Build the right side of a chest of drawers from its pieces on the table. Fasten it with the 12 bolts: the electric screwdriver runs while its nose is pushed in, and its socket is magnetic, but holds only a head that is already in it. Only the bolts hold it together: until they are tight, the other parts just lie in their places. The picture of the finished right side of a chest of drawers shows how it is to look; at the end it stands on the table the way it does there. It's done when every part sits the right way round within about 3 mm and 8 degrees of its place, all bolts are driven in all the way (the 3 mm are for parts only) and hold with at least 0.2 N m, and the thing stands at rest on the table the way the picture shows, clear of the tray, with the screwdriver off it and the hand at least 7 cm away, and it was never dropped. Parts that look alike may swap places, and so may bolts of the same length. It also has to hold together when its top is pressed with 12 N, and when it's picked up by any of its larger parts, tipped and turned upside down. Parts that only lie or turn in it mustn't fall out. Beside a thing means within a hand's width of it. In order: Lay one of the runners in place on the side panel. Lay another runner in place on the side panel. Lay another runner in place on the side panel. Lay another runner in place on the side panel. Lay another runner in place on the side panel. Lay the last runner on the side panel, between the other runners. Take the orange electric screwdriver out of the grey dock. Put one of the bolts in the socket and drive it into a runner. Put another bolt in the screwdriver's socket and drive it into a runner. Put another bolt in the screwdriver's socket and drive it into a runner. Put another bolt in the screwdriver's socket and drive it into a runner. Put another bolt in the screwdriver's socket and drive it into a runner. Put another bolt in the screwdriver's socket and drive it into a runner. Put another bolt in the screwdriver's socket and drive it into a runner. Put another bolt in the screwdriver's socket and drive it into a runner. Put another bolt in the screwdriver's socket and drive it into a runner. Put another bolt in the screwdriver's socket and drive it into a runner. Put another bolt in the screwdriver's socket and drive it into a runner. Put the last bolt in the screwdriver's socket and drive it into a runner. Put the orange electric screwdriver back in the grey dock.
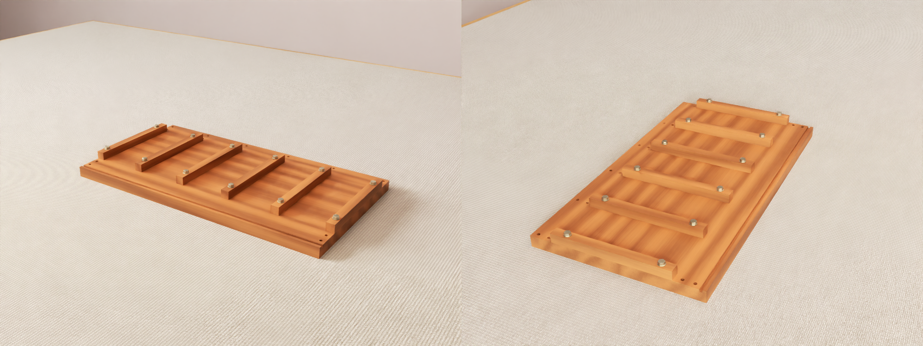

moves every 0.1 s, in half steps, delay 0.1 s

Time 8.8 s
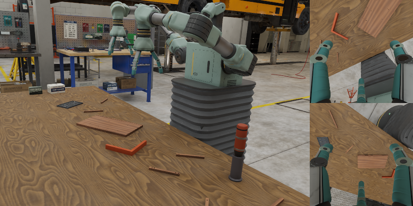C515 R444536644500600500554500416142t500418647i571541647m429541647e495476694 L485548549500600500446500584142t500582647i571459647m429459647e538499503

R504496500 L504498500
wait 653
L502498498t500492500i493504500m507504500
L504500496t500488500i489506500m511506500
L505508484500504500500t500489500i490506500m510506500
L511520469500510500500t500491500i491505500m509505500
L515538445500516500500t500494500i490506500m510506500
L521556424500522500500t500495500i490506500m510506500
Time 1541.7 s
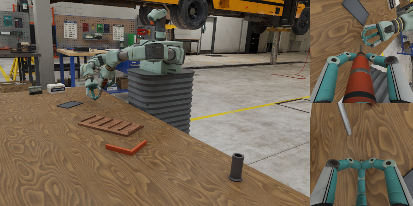C515 R405618673536576446409542498000t500492631i507504631m494504631e392564774 L422586649464575555451434558025t500521645i518490645m483490645e498528574

L487526529t502476486
R504496500 L492518517500500502500t502476486
L497510512t502476486
Lt502476486
Lt502476486
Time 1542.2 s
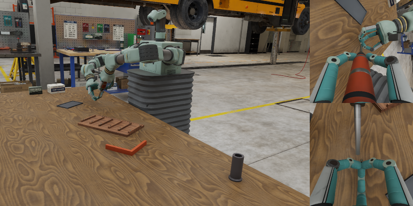C515 R406618673537574444407534484000t500492631i507504631m494504631e392565776 L420592655464575556453434558025t500521645i518490645m483490645e492530577

Lt502476486
Lt502476486
Lt502476486
Lt502476486
Lt502476486
Lt502476486
Lt502476486
Lt502476486
Lt502476486
Lt502476486
Lt502476486
Lt502476486
Lt502476486
Lt502476486
Lt502476486
Lt502476486
Lt502476486
Lt502476486
Lt502476486
Lt502476486
Lt502476486
Lt502476486
Lt502476486
Lt502476486
Lt502476486
Lt502476486
Lt502476486
Lt502476486
Lt502476486
Lt502476486
Lt502476486
Lt502476486
Lt502476486
Lt502476486
Lt502476486
Lt502476486
Lt502476486
Lt502476486
Lt502476486
Lt502476486
Lt502476486
Lt502476486
Lt502476486
Lt502476486
Lt502476486
Lt502476486
Lt502476486i462520467
Lt502476486
Lt502476486
Lt502476486i462520466
L502496500t502476486
Lt502476486
L498498500t502476486i462520467
L494498501t502476486
L490500501t502476486
L490500503t502476486i462520466
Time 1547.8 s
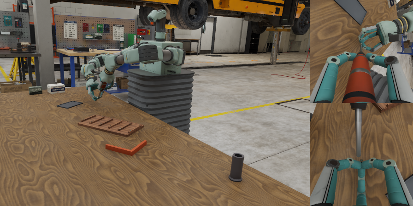C515 R406618673537574444407534484000t500492631i507504631m494504631e392565776 L419592655464575556453434558025t500521645i518490645m483490645e491530577

L492500501t502476486
R502496500 L496500502t502476486
Lt502476486i462520467
Lt502476486
Lt502476486
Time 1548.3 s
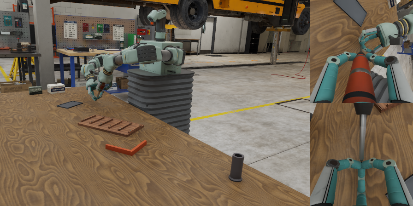C515 R406618673537574444407534484000t500492631i507504631m494504631e392565776 L417593656464575556453434558025t500521645i518490645m483490645e490531578

Lt502476486i462520466
Lt502476486
Lt502476486
Lt502476486i462520467
Lt502476486
Lt502476486
Lt502476486
Lt502476486
Lt502476486
Lt502476486
Lt502476486
Lt502476486
Lt502476486
Lt502476486
Lt502476486
Lt502476486
Lt502476486
Lt502476486
Lt502476486
Lt502476486
Lt502476486
Lt502476486
Lt502476486
Lt502476486
L502496502t502476486
L500498504t502476486
L499500506t502476486
L500502504t502476486
Lt502476486
Lt502476486
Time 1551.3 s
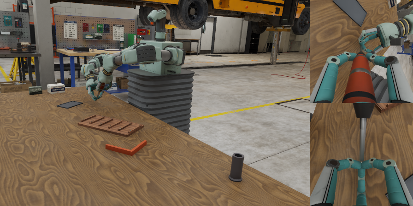C515 R406618673537574444407534484000t500492631i507504631m494504631e392565776 L416594656464575556453434558025t500521645i518490645m483490645e489531578

Rm503498498 Lt502476486i462520466
Lt502476486
Lt502476486
L504494498t502476486i462520467
L504492498t502476486
L506490497t502476486
L506488495t502476486
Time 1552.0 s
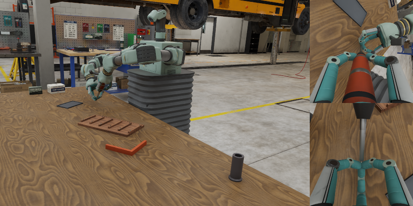C515 R406618673537574444407534484000t500492631i507504631m494504631e392565776 L416594656464575556453434558025t500521645i518490645m483490645e489532578

Lt502476486
Lt502476486
Lt502476486
Lt502476486
Lt502476486
Lt502476486
Lt502476486
Lt502476486
Lt502476486
Lt502476486
Lt502476486
Lt502476486
Lt502476486
Lt502476486
Lt502476486
Lt502476486
Lt502476486
Lt502476486
Lt502476486
Lt502476486
Lt502476486
Lt502476486
Lt502476486
Lt502476486
Lt502476486
Lt502476486
Lt502476486
Lt502476486
Lt502476486
Lt502476486
Lt502476486
Lt502476486
Lt502476486
Lt502476486
Lt502476486
Lt502476486
Lt502476486
Lt502476486
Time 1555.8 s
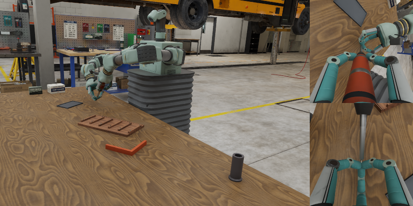C515 R406618673537574444407534484000t500492631i507504631m494504631e392565776 L417593656464575556453434558025t500521645i518490645m483490645e490531578

Lt502476486
Lt502476486
Lt502476486
Lt502476486
Lt502476486
Lt502476486
Lt502476486
Lt502476486
Rt500501500i498499499m501499500 Lt502476486
Rt500499501i500500501m499501501 Lt502476486
Rt500496501i504502501m496502501 Lt502476486
Rm496502501 Lt502476486
R504498500 Lt502476486
Lt502476486
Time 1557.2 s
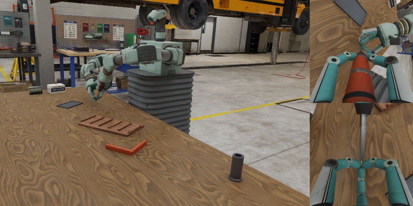C515 R406618673537574444407534484007t500488633i510506632m490505632e392565776 L417593655464575556453434558025t500521645i518490645m483490645e490531578

Rt500497500i503502500m497502500 Lt502476486
Lt502476486
Ri502501500 L506492497t502476486
L509484491t502476486
L512474477496498496500t502476486
L512468457491494489500t502476486
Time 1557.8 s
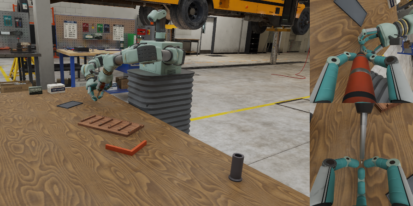C515 R406618673537574444407534484014t500485633i513507633m487507632e392565776 L417593655464575556453434558025t500521645i518490645m483490645e490531578

L510464433484488481500t502476486
R502498500 L504466406475480470500t502476486
R500500504 L500468386465472461500t502476486
R495502512502500502500 L495470371460466456500t502476486
R492500525506500505500 L494470365454464454500t502476486e470408544
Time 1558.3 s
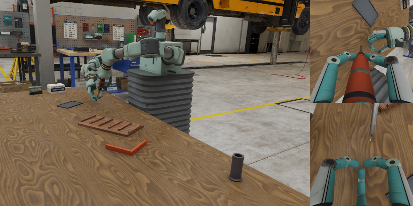C515 R406618673537574444407534484014t500485633i513507633m487507632e392565776 L418588641471585544439448560025t500521645i518490645m483490645e493522578

R486486545515500511500 L492470361452462456500t502476486
R484464563525500516500 L494472365451462460500t502476486
R481438581536500523500 L494484379455464466500t502476486
R482418591546500528500 L497500401462470473500t502476486
R481402599551500533500 L498518434472480481500t502476486
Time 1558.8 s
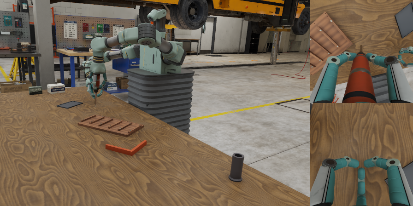C515 R403615682531582452405528487014t500485633i513507633m487507632e392558780 L417584614490599512416486552025t500521645i518490645m483490645e488506586

R483396601553500535500 L499530462t502476486
R481396601553500535500 L501528484t502476486
R482402595551500533500 L503518494496498500500t502476486
R485416583546500528500 Lt502476486
R490432565536500523500 Lt502476486
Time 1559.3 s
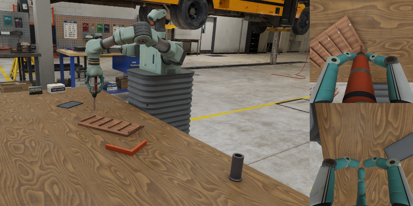C515 R398597702511598483401510494014t500485633i513507633m487507632e391539782 L417589605498600499411499545025t500521645i518490645m483490645e483506589

R494454544525500516500 Lt502476486
R498474524 Lt502476486
Lt502476486
R502494504504500500500 Lt502476486
Lt502476486
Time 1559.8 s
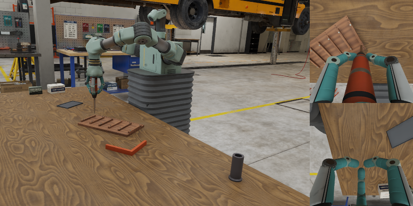C515 R396588711500600499400500495014t500485633i513507633m487507632e391531782 L417589605498600498411499545025t500521645i518490645m483490645e483506589

Lt502476486
Lt502476486
Lt502476486
Lt502476486
Lt502476486
Lt502476486
Lt502476486
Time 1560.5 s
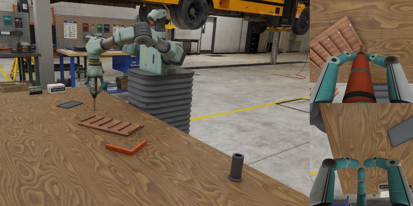C515 R396588712500600500400500495014t500485633i513507633m487507632e391530782 L417589605498600498411499545025t500521645i518490645m483490645e483506589

Lt502476486
Lt502476486
Lt502476486
Lt502476486
Lt502476486
Lt502476486
Lt502476486
Lt502476486
Lt502476486
Lt502476486
Lt502476486
Lt502476486
Lt502476486
Lt502476486
Lt502476486
Lt502476486
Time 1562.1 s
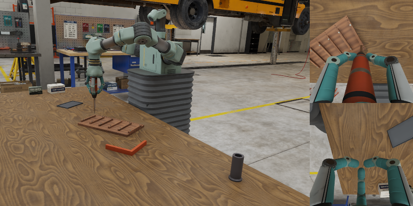C515 R396588712500600500400500495014t500485633i513507633m487507632e391530782 L417589605498600498411499545025t500521645i518490645m483490645e483506589

L502496500t502476486
Lt502476486
L500500498t502476486
L500504496t502476486
L498506496t502476486
L500508496t502476486
L500504498t502476486
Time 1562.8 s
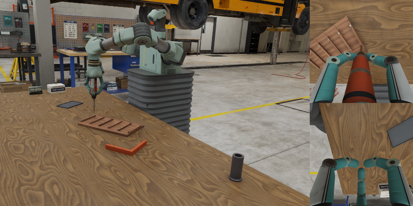C515 R396588712500600500400500495014t500485633i513507633m487507632e391530782 L416590605498600498411499545025t500521645i518490645m483490645e482507589

L502502498t502476486
Lt502476486
Lt502476486
Lt502476486
Lt502476486
Lt502476486m533515474
Lt502476486
Lt502476486
Lt502476486i462519468
L504498500t502476486
L504502500t502476486
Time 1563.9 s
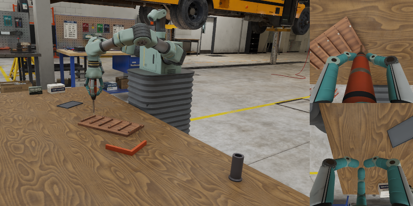C515 R396588712500600500400500495014t500485633i513507633m487507632e391530782 L416591604498600498411499545025t500521645i518490645m483490645e482508589

L504504500t502476486i462519467
Lt502476486
L502500500t502476486
Lt502476486
Lt502476486
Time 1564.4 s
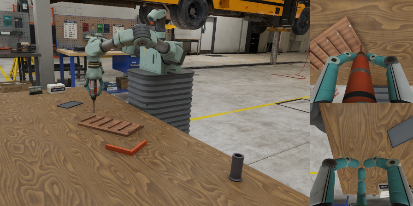C515 R396588712500600500400500495014t500485633i513507633m487507632e391530782 L416592604498600498411499545025t500521645i518490645m483490645e482509589

Lt502476486
Lt502476486
Lt502476486i462519468
Lt502476486
Lt502476486
L504496500t502476486i462519467
L504500500t502476486
L504504500t502476486
L504506500t502476486i462519468
L504506500t502476486
Lt502476486
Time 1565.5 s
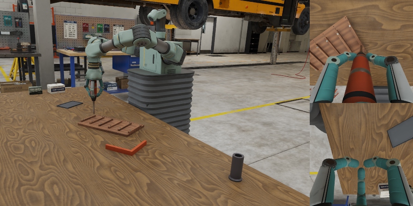C515 R396588712500600500400500495014t500485633i513507633m487507632e391530782 L416594604498600498411499545025t500521645i518490645m483490645e481509589

Lt502476486
Lt502476486i462519467
Lt502476486
Lt502476486
Lt502476486i462519468
Lt502476486
Lt502476486
L504502500t502476486
L504506500t502476486
L504510500t502476486
L504512500t502476486
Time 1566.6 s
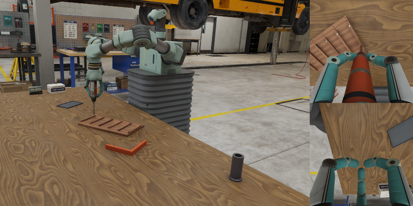C515 R396588712500600500400500495014t500485633i513507633m487507632e391530782 L416594605498600498411499545025t500521645i518490645m483490645e481510589

L504512500t502476486
L504512500t502476486
Lt502476487
Lt502476487
Lt502476486
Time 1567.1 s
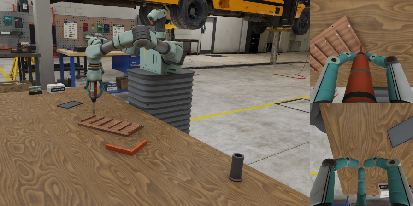C515 R396588712500600500400500495014t500485633i513507633m487507632e391530782 L416595605498600498411499545025t500520645i518490645m483490645e481510589

Lt502476486
L504508500t502476486
Lt502476487
L504508500t502476487
L504510500t502476486
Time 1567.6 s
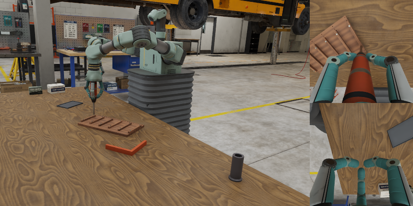C515 R396588712500600500400500495014t500485633i513507633m487507632e391530782 L416595605498600498411499545025t500520645i518490645m483490645e481510589

Lt502476486
Lt502476486
Lt502476486
Lt502476486
Lt502476486
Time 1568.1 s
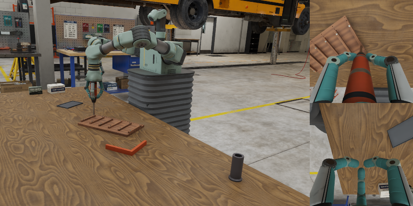C515 R396588712500600500400500495014t500485633i513507633m487507632e391530782 L416596605498600498411499545025t500520645i518490645m483490645e481511589

Lt502476487
L504508500t502476486
L504510500t502476486
Lt502476486
Lt502476486
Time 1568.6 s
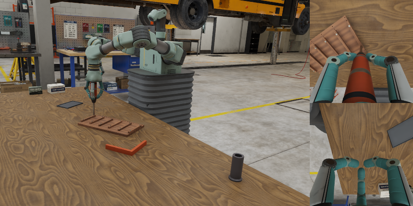C515 R396588712500600500400500495014t500485633i513507633m487507632e391530782 L416596605498600498411499545025t500520645i518490644m483490645e481511589

Lt502476486
Lt502476486
Lt502476486
Lt502476486
L504510500t502476486
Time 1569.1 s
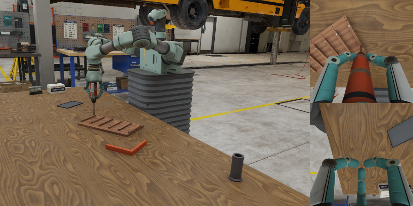C515 R396588712500600500400500495014t500485633i513507633m487507632e391530782 L416596605498600498411499545025t500520645i518490645m483490645e481511589

Lt502476486
Lt502476486
Lt502476486
Lt502476486
Lt502476486
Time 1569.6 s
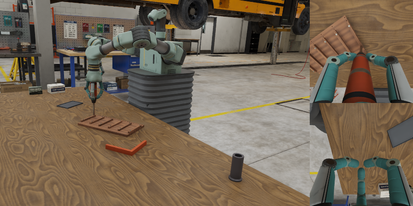C515 R396588712500600500400500495014t500485633i513507633m487507632e391530782 L416596605498600498411499545025t500520645i518490644m483490645e481511589

Lt502476486
Lt502476486
L504508500t502476486
Lt502476486
L504508500t502476486
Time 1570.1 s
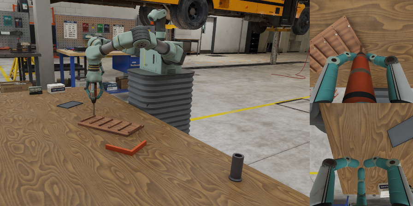C515 R396588712500600500400500495014t500485633i513507633m487507632e391530782 L416597605498600498411499545025t500520645i518490645m483490645e481511589

Lt502476486
L504508500t502476486
Lt502476486
L504508500t502476486
Lt502476486
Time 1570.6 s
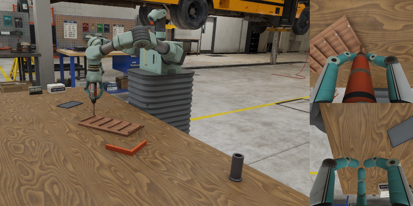C515 R396588712500600500400500495014t500485633i513507633m487507632e391530782 L416597605498600498411499545025t500520645i518490645m483490645e480511589

L504508500t502476486
Lt502476487m534515475
Lt502477487i463525465m536511475
Lt502477487i465525466
Lt502477487i466524468
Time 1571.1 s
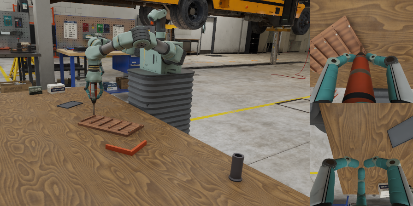C515 R396588712500600500400500495014t500485633i513507633m487507632e391530782 L416597604498600498410499545025t500520645i515487644m480492645e480511589

Lt502476487i466524469m537510475
Lt502476486i466525468
Lt502476487
Lt502476487m537510475
Lt502476487i467525469
